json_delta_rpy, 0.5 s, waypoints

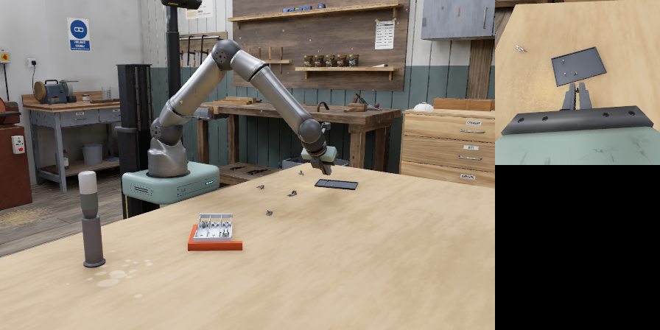R 559 275 74, -6 69 -72, 100 9 0, 6. Base. Camera 1265 -1087 430, -60 77 -22, 79 61 0

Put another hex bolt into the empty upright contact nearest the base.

{"arm": {"position": {"x": -8.6, "y": -183.6, "z": -12.0}, "rotation": {"roll": -32.2, "pitch": -2.9, "yaw": 14.3}, "grip": 0.03}, "base": {"forward": 0.0, "left": -0.2, "turn_left": 0.0}}
